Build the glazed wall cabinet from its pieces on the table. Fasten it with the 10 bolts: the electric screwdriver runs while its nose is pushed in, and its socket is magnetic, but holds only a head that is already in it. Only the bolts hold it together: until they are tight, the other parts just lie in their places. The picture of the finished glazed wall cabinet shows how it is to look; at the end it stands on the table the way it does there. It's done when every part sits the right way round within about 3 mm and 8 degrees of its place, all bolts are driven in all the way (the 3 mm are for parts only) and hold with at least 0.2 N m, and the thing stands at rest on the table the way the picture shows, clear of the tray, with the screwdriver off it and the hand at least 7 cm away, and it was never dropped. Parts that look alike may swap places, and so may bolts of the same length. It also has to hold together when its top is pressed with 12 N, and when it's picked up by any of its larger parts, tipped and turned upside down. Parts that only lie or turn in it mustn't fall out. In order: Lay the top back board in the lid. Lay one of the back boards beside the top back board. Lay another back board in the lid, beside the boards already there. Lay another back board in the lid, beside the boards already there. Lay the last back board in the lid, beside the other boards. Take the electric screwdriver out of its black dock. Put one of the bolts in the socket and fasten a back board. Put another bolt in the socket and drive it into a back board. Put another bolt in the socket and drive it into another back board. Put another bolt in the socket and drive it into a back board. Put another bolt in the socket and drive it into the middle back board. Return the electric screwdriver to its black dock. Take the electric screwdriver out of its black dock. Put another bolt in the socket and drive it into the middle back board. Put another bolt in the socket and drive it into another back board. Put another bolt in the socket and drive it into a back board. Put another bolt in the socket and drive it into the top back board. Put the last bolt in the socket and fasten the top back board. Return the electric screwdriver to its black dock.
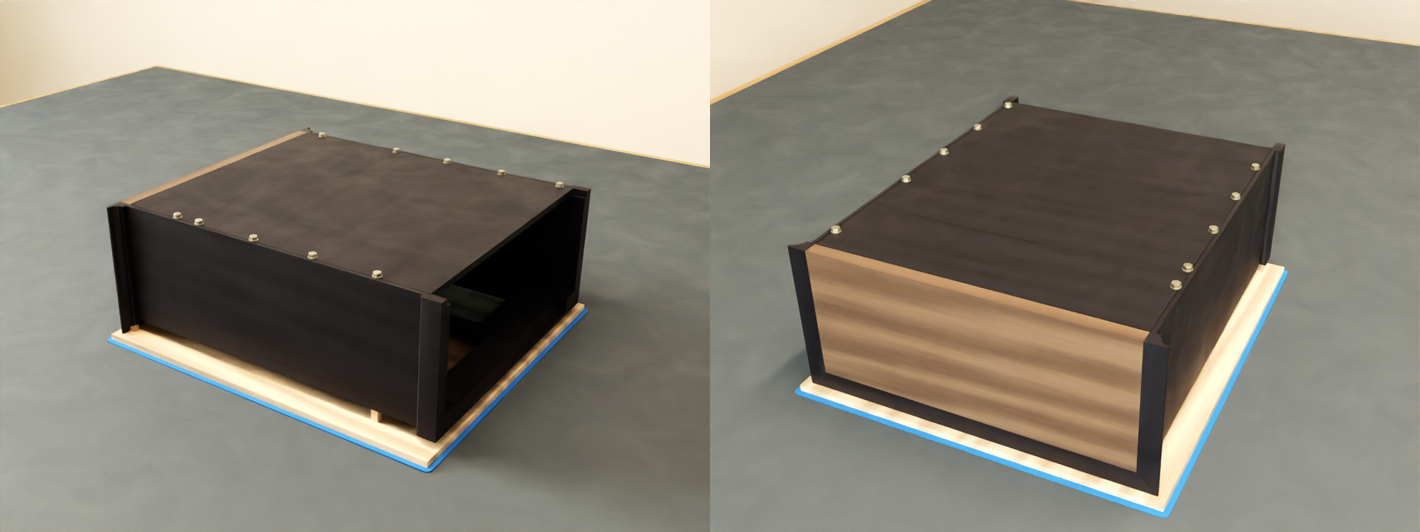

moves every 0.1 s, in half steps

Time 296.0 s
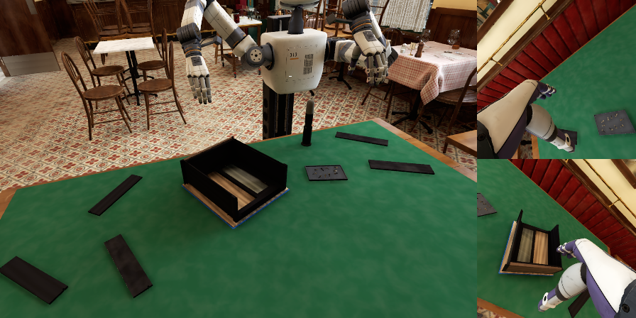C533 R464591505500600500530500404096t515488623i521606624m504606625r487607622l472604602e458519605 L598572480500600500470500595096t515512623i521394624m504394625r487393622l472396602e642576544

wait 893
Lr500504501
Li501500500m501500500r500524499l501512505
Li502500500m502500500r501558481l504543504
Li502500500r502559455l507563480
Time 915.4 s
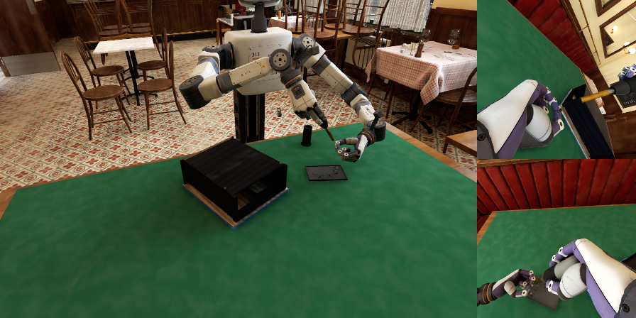C533 R564600466559579519502522402025t514523624i524561626m506565626r490543556l478542551e458586496 L585639476400502501500476597000t518461606i520448608m507455564r490457557l479459552e637628582

L506486495501504523500
L502484494500502521500
L493476496500502515500e500504494
Re498496499 L488474498
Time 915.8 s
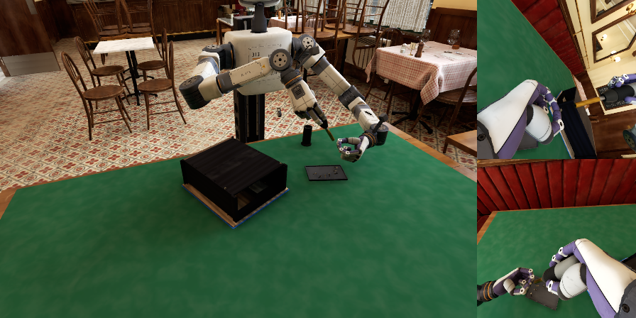C533 R564600466559579519502522402025t514523624i524561626m506565626r490543556l478542551e458586496 L585636475401489503506476597000t518461606i520448608m507455564r490457557l479459552e634631580

L488476498
L490484497
hold
hold
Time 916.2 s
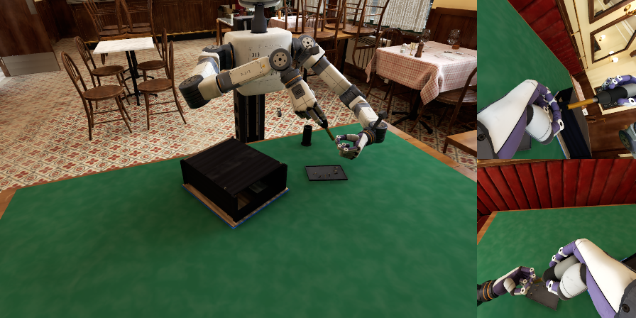C533 R564599466559579519502522402025t514523624i524561626m506565626r490543556l478542551e458585496 L583632475401488503506476597000t518461606i520448608m507455564r490457557l479459552e635629580

R500498500
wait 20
Rt503525493
hold
hold
hold
hold
hold
hold
hold
hold
R499498502500502500500
R499498502504506501500 L494496498498496501500
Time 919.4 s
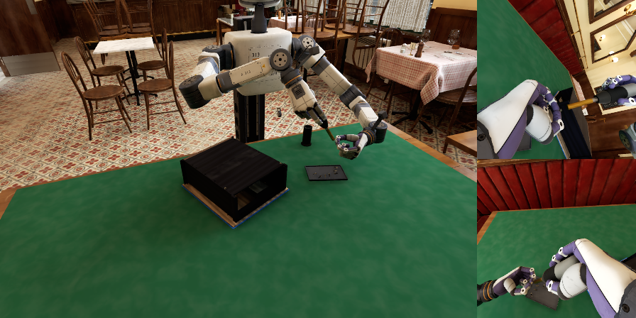C533 R564599466559579519502522402025t514523624i524561626m506565626r490543556l478542551e458585496 L583632475401488503506476597000t518461606i520448608m507455564r490457557l479459552e635629580

R499500502508512502500 L491492495496494501500
R500500500510514503500 L489492495496492501500
R500500500510514503500 L491490495496492501500
L490492497
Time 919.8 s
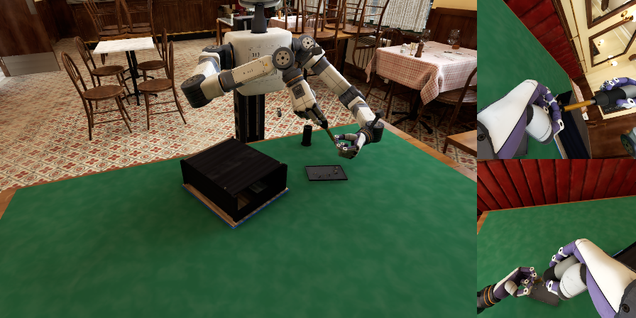C533 R564600466559579518493527404025t514523624i524561626m506565626r490543556l478542551e460584495 L581631474401487499502479598000t518461606i520448608m507455564r490457557l479459552e635631581

L492494498
L494496498
L496496499
Li500503498
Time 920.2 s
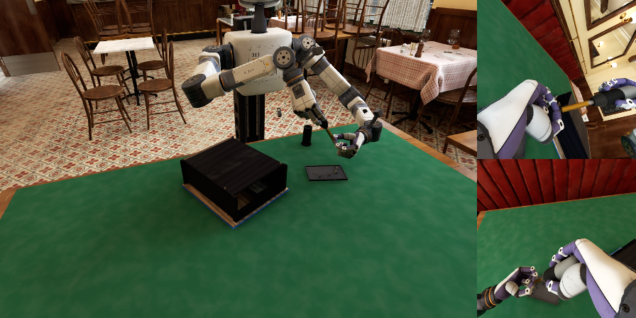C533 R564600466559579518492528404025t514523624i524561626m506565626r490543556l478542551e460584495 L580630473401487498501479598000t518461606i520448608m507455564r490457557l479459552e634631580

L498498499
L498498501
L495500503
L498500501499502496500
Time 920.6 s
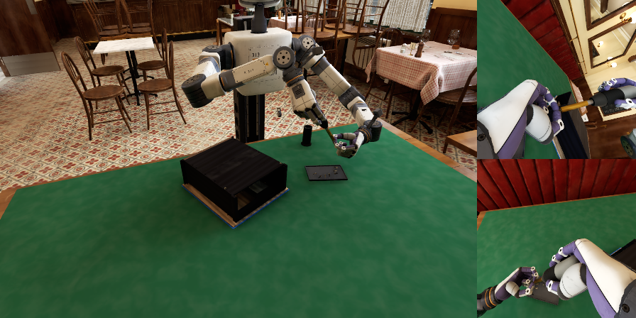C533 R564600466559579518492528404025t515523624i524561626m506565626r490543556l478542551e460584495 L580630473401487498501479598000t518461606i519448608m507456564r490457557l479459552e634631581

L498500499499502489500
L501498498500504481500
L502498501499506475500
L502496501499508468500
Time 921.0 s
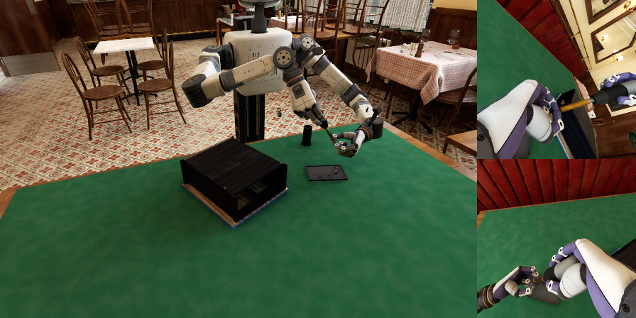C533 R564600466559579518492528404025t515523624i524561626m506565626r490543556l478542551e460584495 L580630473400498501501479598000t518461606i519448608m507456564r490457557l479459552e637627579

L500496500500508466500
L502494499500506465500
L502494499500506466500
L502494499500506466500
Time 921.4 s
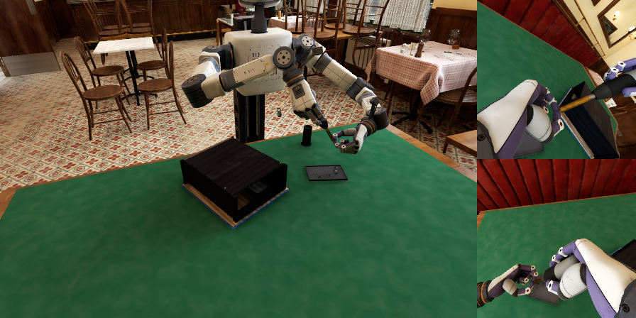C533 R564600466559579518492528404025t514523624i524561626m506565626r490543556l478542551e460584495 L580630473403522506501479598000t518461606i519448608m507456564r490457557l479459552e641619576

R499498502502502501500 L502496501499506470500
R500498500506510502500 L502496501496502474500
R500498500508514502500 L502496501496498478500
R500498500502502501500 L500496500499500489500t500497498
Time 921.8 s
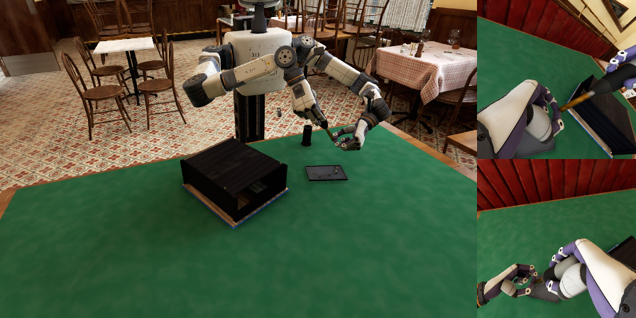C533 R564600466559579517487531406025t515523624i524561626m506565626r490543556l478542551e462583495 L581630473408539507499481598000t518461606i519448608m507456564r490457557l479459552e644613575

R499498502492488498500 L500498500504506501500
R498498501487480496500 L498500499506510508500
R498498501489482496500 L496500499505508510500
R500498500496494499500 L498498499502502507500
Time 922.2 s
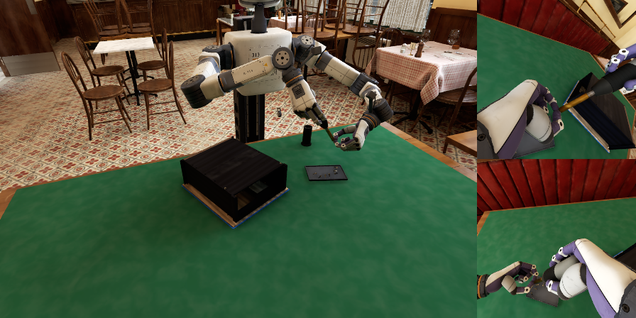C533 R564600466559579518497525403025t515523624i524561626m506565626r490543556l478542551e459585496 L581630473408536512504478597000t518461606i519448608m507456564r490457557l479459552e643613573

R502500501504506501500 L499496502499496502500
R502498501m500486494 L501496502498496499500
L499498502
hold
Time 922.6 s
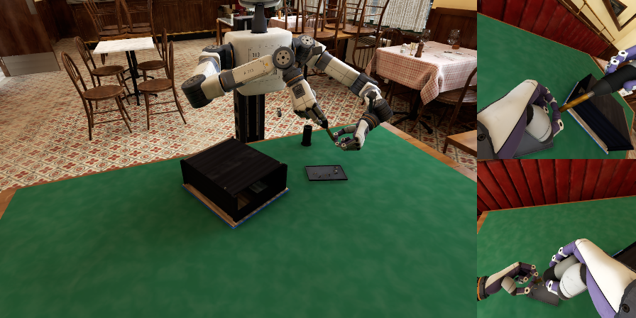C533 R564600466559579518494526404025t515523624i524561626m507565626r490543556l478542551e460585495 L581630473407536510503478598000t518461606i519448608m507456564r490457557l479459552e643613573

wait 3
Lt501497499
hold
L500500500t501498499m500500501
L502502501r500500501
L503504503i501502499m500500502l500500501
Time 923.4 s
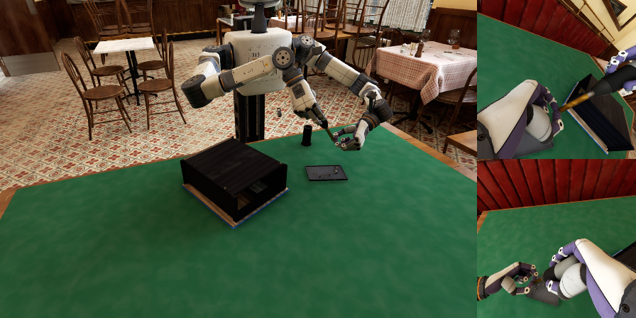C533 R564600466559579518494526404025t515523624i524561626m507565626r490543556l478542551e460585495 L581630473407536510503478598000t518461606i519448608m507456565r490458557l479459552e643614573

L503506503i500502499r500501502
L504506501t500499499m499500502l500501502
Lr500501502
L502502501m500501502
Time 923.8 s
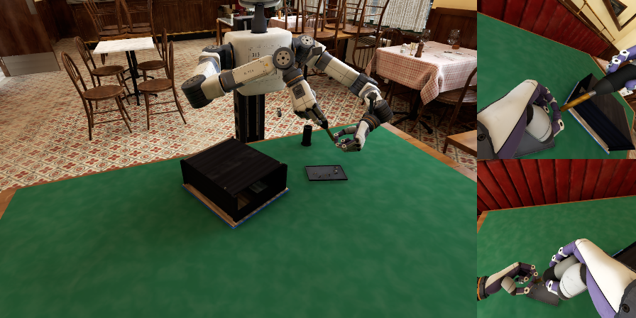C533 R564600466559579518494526404025t515523624i524561626m507565626r490543556l478542551e460585495 L582631473407536510503478598000t518461606i519448608m506456567r490459560l478460554e643614574

hold
Ll501500501
Li500501499r500500501
hold
Lm500500501
Lt500499500
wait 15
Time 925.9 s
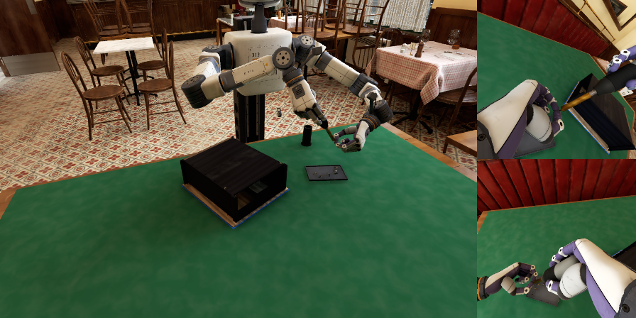C533 R564600466559579518494526404025t515523624i524561626m507565626r490543556l478542551e460585495 L582631474407536510503478598000t518461606i519448608m507457569r490459561l479460555e643614574

hold
hold
hold
hold
Rt503525492 Lt499499500
hold
hold
hold
hold
hold
hold
hold
hold
hold
hold
hold
hold
hold
hold
hold
hold
hold
hold
hold
hold
hold
hold
hold
hold
hold
hold
hold
hold
hold
hold
Lt501499499
hold
hold
hold
Lt500499500
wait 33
Rt502525493
hold
hold
hold
hold
hold
hold
Ri498491497
hold
hold
hold
hold
hold
hold
hold
hold
hold
hold
hold
hold
hold
Rt502525492
Lt499499499
hold
hold
hold
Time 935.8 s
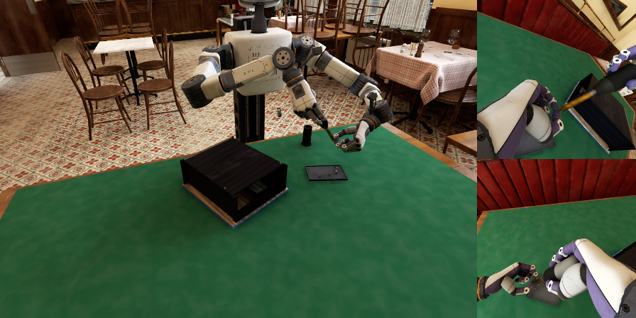C533 R564600466559579518494526404025t515523624i524561626m507565626r490543556l478542551e460585495 L582631474407536510503478598000t517461606i519448608m507457569r490459561l479460555e643614574

Lt500499500
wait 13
Li500501500
Lt500501500i500499500
Lt500503500i500497500
Lt500505500i499495500
Lt500505500i499492500m500500502r500500502l500500502
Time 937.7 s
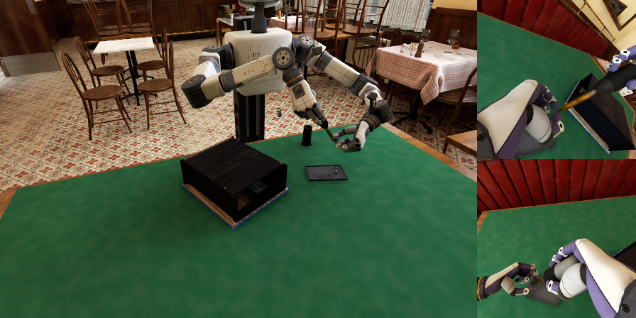C533 R564600466559579518494526404025t515523624i524561626m507565626r490543556l478542551e460585495 L582631474407536510503478598000t517464606i519444608m507457569r490459561l479460555e643614574

Lt500504500l500501502
Lm500500502r500500502l500501502
Lm499500502r500500502l500500502
R496494501 L505508504499498498500m499500503r500500502l500500502
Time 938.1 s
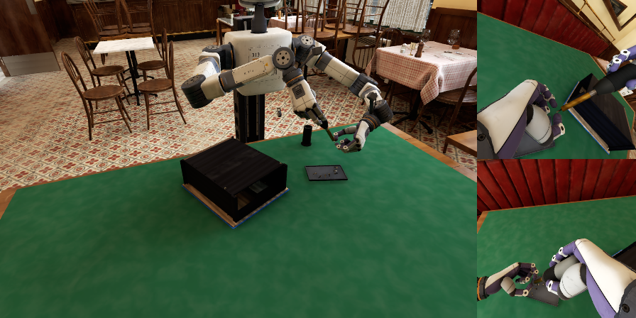C533 R564600466559579518494526404025t515523624i524561626m507565626r490543556l478542551e460585495 L582631474407536510502478598004t517467606i518439608m506457572r490459564l479461558e643614574

R492486500 L512520508499496496500
R484482497499500502500 L515528511500492487500r500501501e519490520
R478482497498498506500e487482500 L514526510499486477500r500501501
R469488499496496511500 L510522509497480468500
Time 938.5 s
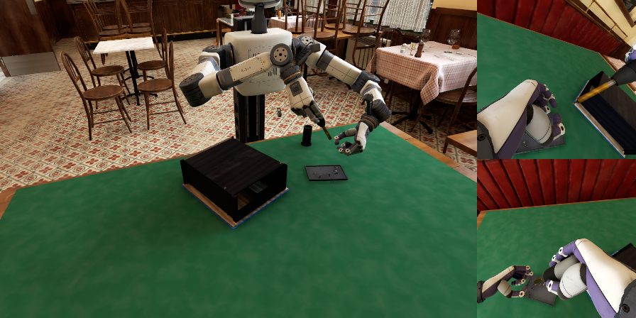C533 R561597466557581518494525403025t515523624i524561626m507565626r490543556l478542551e458583496 L585637475411546503493479598005t517467606i518438608m506457573r490460566l479461559e646612577

R461488498495494515500m499485493 L507520511498478466500
R453494496494494519500 L505522512499480468500
R451492496494494521500 L506522508501480469500
R451494496494494521500 L506524508504480468500
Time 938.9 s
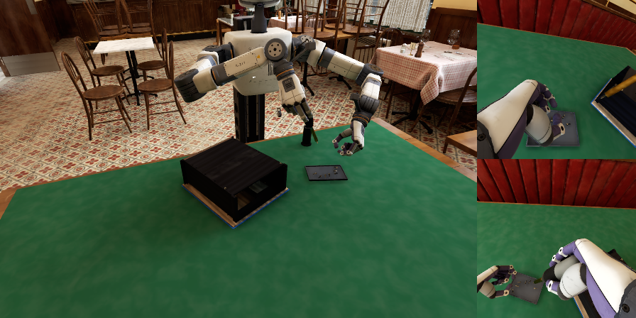C533 R551596465545588516495521402025t515523624i524561626m507565626r490543556l478542551e454579496 L586642476424565491475483595005t517467606i518438608m506457573r490460566l479461559e650605580

R451494497492494520500 L506524508504478466500
R451494497492492520500 L506524508504478466500
R452494500492492520500 L506522506504478468500
R452496500491494522500 L506522506506478468500
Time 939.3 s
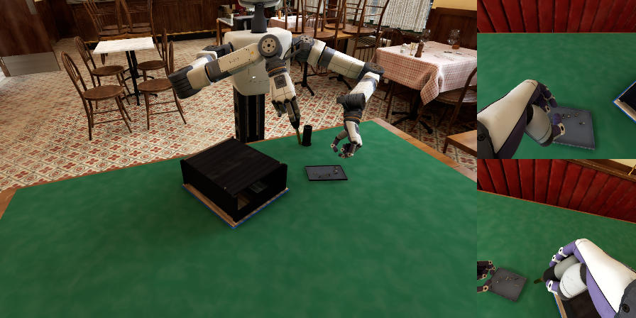C533 R542596464533593513497515401025t515523624i524561626m507565626r490543556l478542551e449576497 L588647478440579484459487590005t517467606i518438608m506457573r490460566l479461559e650603579

R453496498491494522500e475480507 L506522506507478469500
R451496497492494520500 L505522506510478467500
R450496499492494520500 L505522506510480467500
R453496498490494520500 L502524507512480468500e477498459
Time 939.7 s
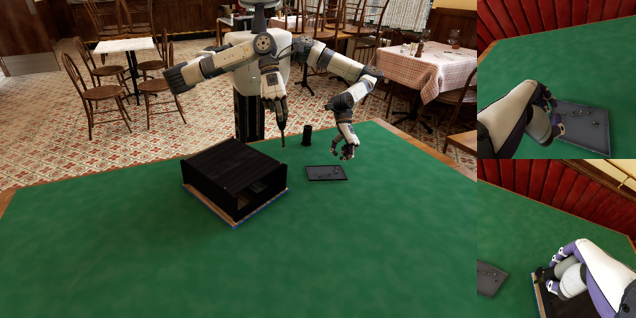C533 R530596464517598507500508400025t515523624i524561626m507565626r490543556l478542551e444573498 L590652479464592482443494582005t517467606i518438608m506457573r490460566l479461559e647605574

R454496499490492520500 L504526507514478469500
R460500500493494517500 L505528506513478471500
R468506501494496513500 L505532506513480471500
R481514500 L503534505511484476500
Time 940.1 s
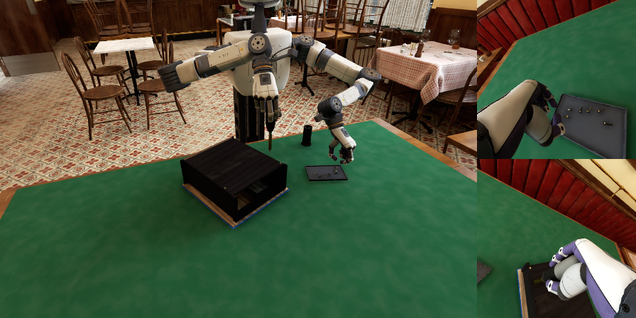C533 R523597463506600503503502400025t515523624i524561626m507565626r490543556l478542551e440572500 L592658480486598487431500572005t517467606i518438608m506457573r490460566l479461559e641606565

R492516500499498504500 L502538501
R498512499 L502530501
L502516501
R501500502
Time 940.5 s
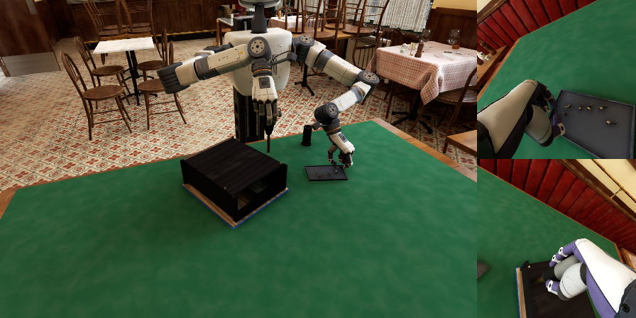C533 R522599463505600503504502400025t515523624i524561626m507565626r490543556l478542551e439573500 L593663480489599488429500570005t517467606i518438608m506457573r490460566l479461559e639608563

hold
hold
hold
hold
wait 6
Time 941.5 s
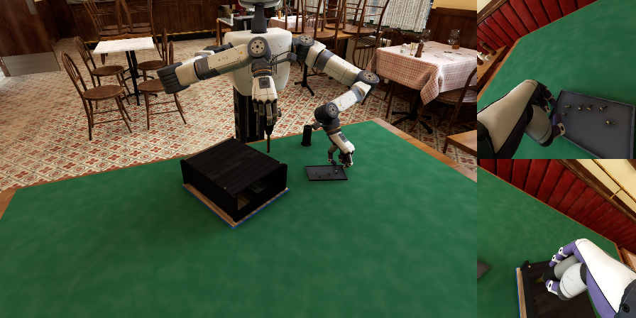C533 R522599463506600503504502400025t515523624i524561626m507565626r490543556l478542551e439573500 L593663480489599488429500570005t517467606i518438608m506457573r490460566l479461559e639608563

hold
hold
hold
hold
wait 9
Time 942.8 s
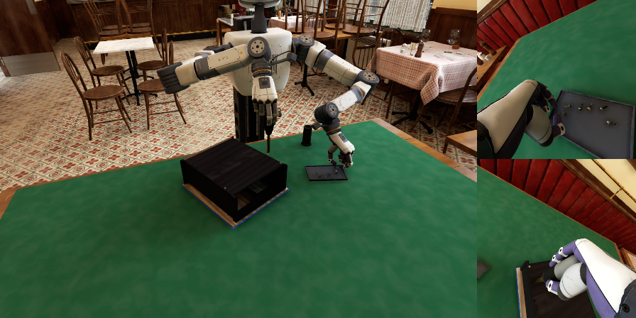C533 R522599463506600503504502400025t515523624i524561626m507565626r490543556l478542551e439573500 L593663480489599488429500570005t517467606i518438608m506457573r490460566l479461559e639608563

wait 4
Ri498492497
hold
hold
Ri499491497
hold
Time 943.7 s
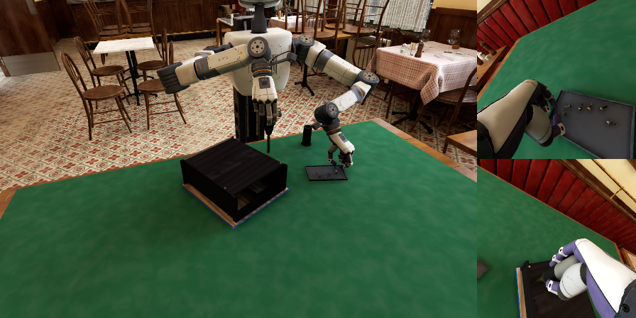C533 R522599463506600503504502400025t515523624i524561626m507565626r490543556l478542551e439573500 L593663480489599488429500570005t517467606i518438608m506457573r490460566l479461559e639608563

hold
hold
R502500501
R504504501
R506506502
